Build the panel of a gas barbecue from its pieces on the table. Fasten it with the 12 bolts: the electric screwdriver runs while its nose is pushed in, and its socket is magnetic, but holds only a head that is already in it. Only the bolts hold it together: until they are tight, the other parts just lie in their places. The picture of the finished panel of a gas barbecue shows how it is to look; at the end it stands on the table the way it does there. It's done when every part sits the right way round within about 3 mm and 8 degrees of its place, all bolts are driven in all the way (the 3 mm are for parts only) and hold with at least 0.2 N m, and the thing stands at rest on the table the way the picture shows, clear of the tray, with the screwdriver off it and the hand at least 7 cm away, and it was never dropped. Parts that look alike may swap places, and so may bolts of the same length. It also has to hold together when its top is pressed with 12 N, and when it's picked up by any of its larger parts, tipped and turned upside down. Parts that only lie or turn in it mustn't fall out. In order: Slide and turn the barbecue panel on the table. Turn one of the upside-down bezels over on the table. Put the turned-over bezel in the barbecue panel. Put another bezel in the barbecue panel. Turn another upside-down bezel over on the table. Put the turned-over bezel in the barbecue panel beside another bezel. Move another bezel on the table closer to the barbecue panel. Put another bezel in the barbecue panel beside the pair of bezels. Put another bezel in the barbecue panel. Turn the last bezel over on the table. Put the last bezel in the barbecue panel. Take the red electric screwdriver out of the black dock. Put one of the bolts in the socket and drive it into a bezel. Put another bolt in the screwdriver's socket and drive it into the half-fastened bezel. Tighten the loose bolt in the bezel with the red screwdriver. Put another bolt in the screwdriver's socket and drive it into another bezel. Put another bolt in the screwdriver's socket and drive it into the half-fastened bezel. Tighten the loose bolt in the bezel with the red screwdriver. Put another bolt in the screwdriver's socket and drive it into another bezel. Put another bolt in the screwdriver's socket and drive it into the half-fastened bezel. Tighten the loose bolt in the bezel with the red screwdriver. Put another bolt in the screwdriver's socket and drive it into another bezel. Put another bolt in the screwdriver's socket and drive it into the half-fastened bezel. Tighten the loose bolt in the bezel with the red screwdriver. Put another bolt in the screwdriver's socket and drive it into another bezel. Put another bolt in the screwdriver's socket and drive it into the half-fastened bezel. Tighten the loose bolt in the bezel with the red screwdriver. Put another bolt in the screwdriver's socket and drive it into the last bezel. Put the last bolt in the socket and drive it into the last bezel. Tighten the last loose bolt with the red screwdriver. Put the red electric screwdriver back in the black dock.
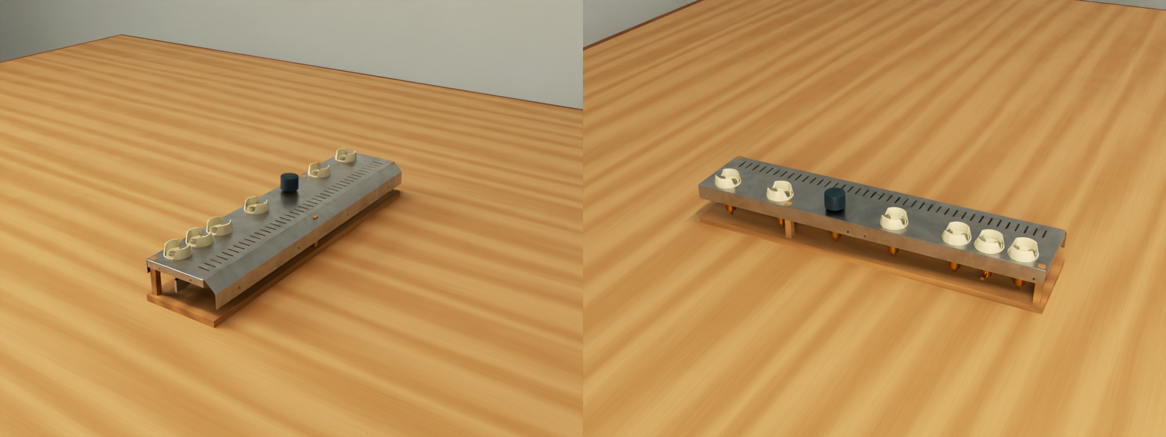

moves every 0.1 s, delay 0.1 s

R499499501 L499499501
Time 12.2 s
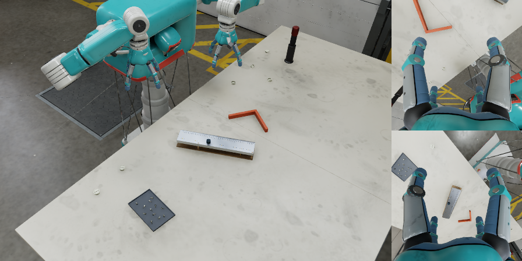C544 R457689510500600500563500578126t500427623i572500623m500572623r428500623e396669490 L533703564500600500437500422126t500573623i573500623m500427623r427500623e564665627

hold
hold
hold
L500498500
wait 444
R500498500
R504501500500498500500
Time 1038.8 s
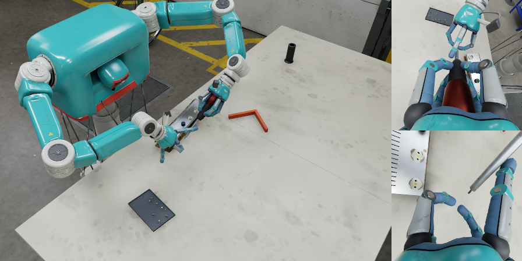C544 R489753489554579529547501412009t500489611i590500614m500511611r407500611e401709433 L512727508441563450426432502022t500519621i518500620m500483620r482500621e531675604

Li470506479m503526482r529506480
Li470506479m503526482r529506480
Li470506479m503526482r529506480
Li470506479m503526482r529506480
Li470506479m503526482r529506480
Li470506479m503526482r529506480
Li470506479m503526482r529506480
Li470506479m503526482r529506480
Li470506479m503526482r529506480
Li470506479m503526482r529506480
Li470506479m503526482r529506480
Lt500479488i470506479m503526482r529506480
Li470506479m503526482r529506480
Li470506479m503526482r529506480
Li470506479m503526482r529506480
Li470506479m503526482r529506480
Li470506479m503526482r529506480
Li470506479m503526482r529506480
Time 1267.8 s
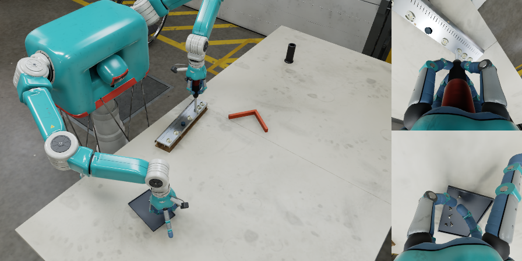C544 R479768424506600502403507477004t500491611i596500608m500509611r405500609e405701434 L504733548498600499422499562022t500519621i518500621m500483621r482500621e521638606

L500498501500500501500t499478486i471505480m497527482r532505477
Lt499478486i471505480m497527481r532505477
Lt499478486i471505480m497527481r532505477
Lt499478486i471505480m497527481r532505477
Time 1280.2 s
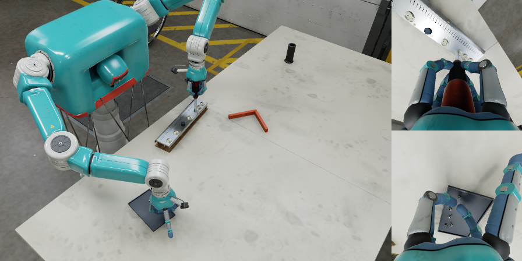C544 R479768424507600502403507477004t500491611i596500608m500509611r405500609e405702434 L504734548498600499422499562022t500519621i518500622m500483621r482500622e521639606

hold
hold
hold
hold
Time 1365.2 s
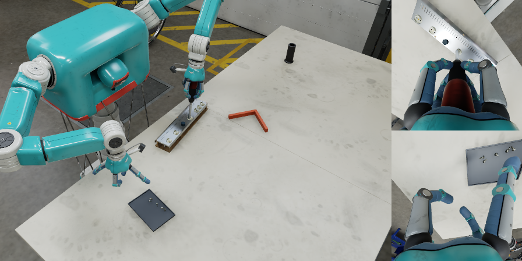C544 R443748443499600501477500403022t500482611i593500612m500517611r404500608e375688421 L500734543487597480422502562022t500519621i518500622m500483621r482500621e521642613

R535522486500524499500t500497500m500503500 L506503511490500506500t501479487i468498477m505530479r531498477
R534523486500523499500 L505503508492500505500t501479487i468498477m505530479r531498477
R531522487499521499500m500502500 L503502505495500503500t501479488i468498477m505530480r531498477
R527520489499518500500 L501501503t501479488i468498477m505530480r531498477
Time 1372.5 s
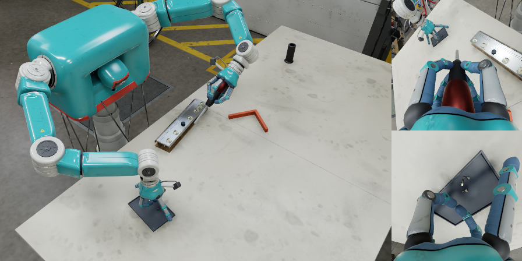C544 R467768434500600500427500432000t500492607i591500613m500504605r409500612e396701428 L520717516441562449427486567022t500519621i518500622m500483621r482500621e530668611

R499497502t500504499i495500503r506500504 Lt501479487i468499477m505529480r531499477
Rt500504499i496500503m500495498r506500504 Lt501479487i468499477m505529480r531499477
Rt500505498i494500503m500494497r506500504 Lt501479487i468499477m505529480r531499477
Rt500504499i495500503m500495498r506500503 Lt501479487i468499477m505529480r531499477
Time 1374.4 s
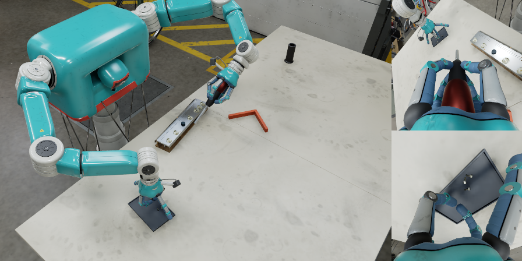C544 R467767435500600500427500432004t500491611i596500608m500508611r404500609e396701428 L520717516441562449427486567022t500519621i518500622m500483621r482500621e530668611

Lt501479487i468499477m505529480r531499477
Lt501479487i468499477m505529480r531499477
Lt501479487i468499477m505529480r531499477
Lt501479487i468499477m505529480r531499477
Lt501479487i468499477m505529480r531499477
Lt501479487i468499477m505529480r531499477
Lt501479487i468499477m505529480r531499477
Lt501479487i468499477m505529480r531499477
Lt501479487i468499477m505529480r531499477
Lt501479487i468499477m505529480r531499477
Lt501479487i468499477m505529480r531499477
Lt501479487i468499477m505529480r531499477
Lt501479487i468499477m505529480r531499477
Lt501479487i468499477m505529480r531499477
Lt501479487i468499477m505529480r531499477
Lt501479487i468499477m505529480r531499477
Lt501479487i468499477m505529480r531499477
Lt501479487i468499477m505529480r531499477
Lt501479487i468499477m505529480r531499477
Lt501479487i468499477m505529480r531499477
Lt501479487i468499477m505529480r531499477
Lt501479487i468499477m505529480r531499477
Lt501479487i468499477m505529480r531499477
Lt501479487i468499477m505529480r531499477
Lt501479487i468499477m505529480r531499477
Lt501479487i468499477m505529480r531499477
Lt501479487i468499477m505529480r531499477
Lt501479487i468499477m505529480r531499477
Lt501479486i468499477m505529479r531499477
Lt501479486i468499477m505529479r531499477
Lt501479487i468499477m505529480r531499477
Lt501479487i468499477m505529480r531499477
Lt501479487i468499477m505529480r531499477
Lt501479487i468499477m505529480r531499477
Lt501479487i468499477m505529480r531499477
Lt501479487i468499477m505529480r531499477
Lt501479487i468499477m505529480r531499477
Lt501479487i468499477m505529480r531499477
Lt501479487i468499477m505529480r531499477
Lt501479487i468499477m505529480r531499477
Lt501479487i468499477m505529480r531499477
Lt501479487i468499477m505529480r531499477
Lt501479487i468499477m505529480r531499477
Lt501479487i468499477m505529480r531499477
Lt501479487i468499477m505529480r531499477
Lt501479487i468499477m505529480r531499477
Lt501479487i468499477m505529480r531499477
Lt501479487i468499477m505529480r531499477
Lt501479487i468499477m505529480r531499477
Lt501479487i468499477m505529480r531499477
Lt501479487i468499477m505529480r531499477
Lt501479487i468499477m505529480r531499477
Lt501479487i468499477m505529480r531499477
Lt501479487i468499477m505529480r531499477
Lt501479487i468499477m505529480r531499477
Lt501479487i468499477m505529480r531499477
Lt501479487i468499477m505529480r531499477
Lt501479487i468499477m505529480r531499477
Lt501479487i468499477m505529480r531499477
Lt501479487i468499477m505529480r531499477
Lt501479487i468499477m505529480r531499477
Lt501479487i468499477m505529480r531499477
Lt501479487i468499477m505529480r531499477
Lt501479487i468499477m505529480r531499477
Lt501479487i468499477m505529480r531499477
Lt501479487i468499477m505529480r531499477
Lt501479487i468499477m505529480r531499477
Lt501479487i468499477m505529480r531499477
Lt501479487i468499477m505529480r531499477
Lt501479487i468499477m505529480r531499477
Lt501479487i468499477m505529480r531499477
Lt501479487i468499477m505529480r531499477
Lt501479487i468499477m505529480r531499477
Lt501479487i468499477m505529480r531499477
Lt501479487i468499477m505529480r531499477
Lt501479487i468499477m505529480r531499477
Lt501479487i468499477m505529480r531499477
Lt501479487i468499477m505529480r531499477
Lt501479487i468499477m505529480r531499477
Lt501479487i468499477m505529480r531499477
Lt501479487i468499477m505529480r531499477
Lt501479487i468499477m505529480r531499477
Lt501479487i468499477m505529480r531499477
Lt501479487i468499477m505529480r531499477
R502496502 Lt501479487i468499477m505529480r531499477
R505494503 Lt501479487i468499477m505529479r531499477
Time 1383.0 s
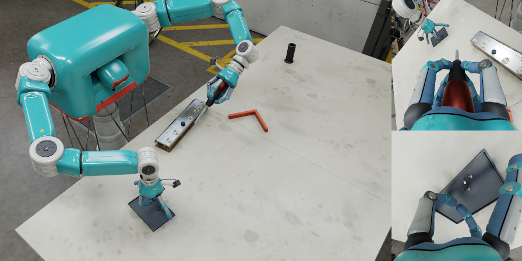C544 R467767435500600500427500432004t500491611i596500608m500508611r404500609e396701428 L520717516441562449427486567022t500519621i518500622m500483621r482500621e530668611

R511490505 L499498501t501479487i468499477m505529479r531499477
R518486507 Lt501479487i468499477m505529480r531499477
R526482511 Lt501479487i468499477m505529480r531499477
R531481512 Lt501479487i468499477m505529480r531499477
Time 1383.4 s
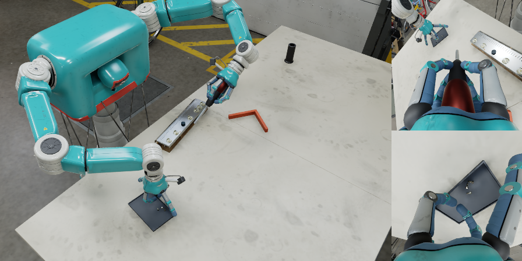C544 R472764437500600500427500432004t500491611i596500608m500508611r404500609e400699430 L520717516441562449427486567022t500519621i518500622m500483621r482500621e530668611

R530483512 Lt501479487i468499477m505529479r531499477
R525486511 Lt501479487i468499477m505529479r531499477
R518490508 Lt501479487i468499477m505529480r531499477
R511494505 Lt501479487i468499477m505529480r531499477
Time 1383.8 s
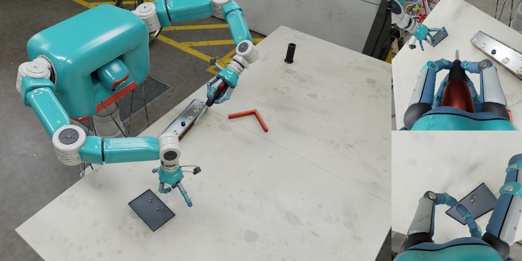C544 R484757441499600500427500432004t500491611i596500608m500508611r404500609e413696436 L520717516441562449427486567022t500519621i518500622m500483621r482500621e530668611

R505497503 Lt501479487i468499477m505529480r531499477
Lt501479487i468499477m505529479r531499477
Lt501479487i468499477m505529479r531499477
Lt501479487i468499477m505529480r531499477
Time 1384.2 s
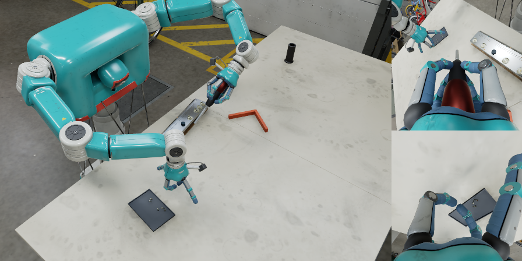C544 R488756443500600500427500432004t500491611i596500608m500508611r404500609e416696439 L520717516441562449427486567022t500519621i518500622m500483621r482500621e530668611

Lt501479487i468499477m505529480r531499477
Lt501479487i468499477m505529480r531499477
Lt501479487i468499477m505529479r531499477
Lt501479487i468499477m505529479r531499477
Lt501479487i468499477m505529480r531499477
Lt501479487i468499477m505529480r531499477
Lt501479487i468499477m505529479r531499477
Lt501479487i468499477m505529479r531499477
Lt501479487i468499477m505529479r531499477
Lt501479487i468499477m505529480r531499477
Lt501479487i468499477m505529480r531499477
Lt501479487i468499477m505529479r531499477
Lt501479487i468499477m505529479r531499477
Lt501479487i468499477m505529479r531499477
Lt501479487i468499477m505529480r531499477
Lt501479487i468499477m505529480r531499477
Lt501479487i468499477m505529479r531499477
Lt501479487i468499477m505529479r531499477
Lt501479487i468499477m505529479r531499477
Lt501479487i468499477m505529480r531499477
Lt501479487i468499477m505529480r531499477
Lt501479487i468499477m505529479r531499477
Lt501479487i468499477m505529479r531499477
Lt501479487i468499477m505529479r531499477
Lt501479487i468499477m505529479r531499477
Lt501479487i468499477m505529479r531499477
Lt501479487i468499477m505529479r531499477
Lt501479487i468499477m505529479r531499477
Lt501479487i468499477m505529479r531499477
Lt501479487i468499477m505529479r531499477
Lt501479487i468499477m505529479r531499477
Lt501479487i468499477m505529479r531499477
Lt501479487i468499477m505529479r531499477
Lt501479487i468499477m505529479r531499477
Lt501479487i468499477m505529479r531499477
Lt501479487i468499477m505529479r531499477
Lt501479487i468499477m505529479r531499477
Lt501479487i468499477m505529479r531499477
Lt501479487i468499477m505529479r531499477
Lt501479487i468499477m505529479r531499477
Lt501479487i468499477m505529479r531499477
Lt501479487i468499477m505529479r531499477
Lt501479487i468499477m505529479r531499477
Lt501479487i468499477m505529479r531499477
Lt501479488i468499477m505529480r531499477
Lt501479488i468499477m505529480r531499477
Lt501479487i468499477m505529479r531499477
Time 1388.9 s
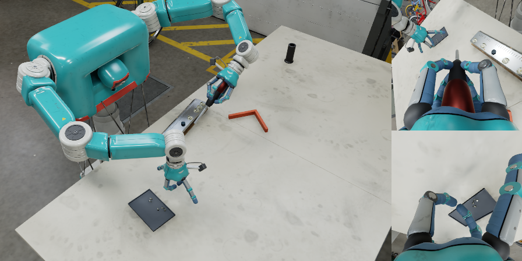C544 R488756443500600500427500432004t500491611i596500608m500508611r404500609e416696439 L520717516441562449427486567022t500519621i518500622m500483621r482500621e530668611

Lt501479487i468499477m505529480r531499477
Lt501479487i468499477m505529480r531499477
Lt501479487i468499477m505529480r531499477
Lt501479487i468499477m505529480r531499477
Lt501479487i468499477m505529480r531499477
Lt501479487i468499477m505529480r531499477
Lt501479487i468499477m505529480r531499477
Lt501479487i468499477m505529480r531499477
Lt501479487i468499477m505529480r531499477
Lt501479487i468499477m505529480r531499477
Lt501479487i468499477m505529480r531499477
Lt501479487i468499477m505529480r531499477
Lt501479487i468499477m505529480r531499477
Lt501479487i468499477m505529480r531499477
Lt501479487i468499477m505529480r531499477
Lt501479487i468499477m505529480r531499477
Lt501479487i468499477m505529480r531499477
Lt501479487i468499477m505529480r531499477
Lt501479487i468499477m505529480r531499477
Lt501479487i468499477m505529480r531499477
R497499499500502499500 Lt501479487i468499477m505529480r531499477
R493500497501504498500 Lt501479487i468499477m505529480r531499477
R487504493501507497500 Lt501479487i468499477m505529480r531499477
R481508488502510497500 Lt501479487i468499477m505529480r531499477
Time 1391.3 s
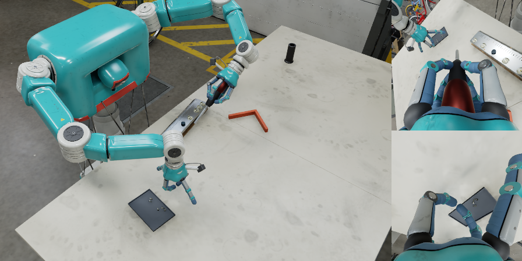C544 R486756442501600501425501434004t500491611i596500608m500508611r404500609e414696437 L520717516441562449427486567022t500519621i518500622m500483621r482500621e530668611

R475513485503514496500 Lt501479487i468499477m505529480r531499477
R471516484503516495500 Lt501479487i468499477m505529480r531499477
R473516485503515495500 Lt501479487i468499477m505529480r531499477
R479514487503512496500 Lt501479487i468499477m505529480r531499477
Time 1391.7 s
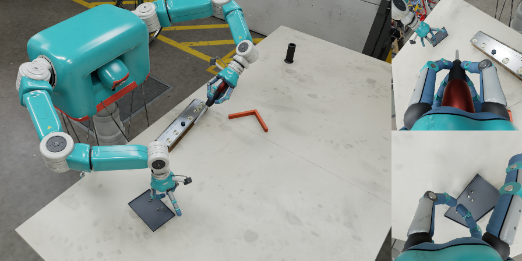C544 R477762436507600503414508450004t500491611i596500608m500508611r404500609e401700430 L520717516441562449427486567022t500519621i518500622m500483621r482500621e530668611

R486510490502508497500 Lt501479487i468499477m505529480r531499477
R491506493501505498500 Lt501479487i468499477m505529480r531499477
R495503497501503499500 Lt501479487i468499477m505529480r531499477
R498500500500501500500 Lt501479487i468499477m505529480r531499477
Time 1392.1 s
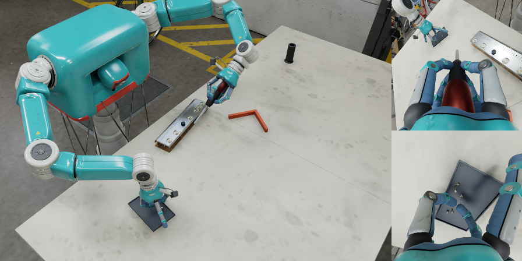C544 R470767431513599505408514463004t500491611i596500608m500508611r404500609e392703427 L520717516441562449427486567022t500519621i518500622m500483621r482500621e530668611

Lt501479487i468499477m505529480r531499477
Lt501479487i468499477m505529480r531499477
Lt501479487i468499477m505529480r531499477
Lt501479487i468499477m505529480r531499477
Lt501479487i468499477m505529480r531499477
Lt501479487i468499477m505529480r531499477
Lt501479487i468499477m505529480r531499477
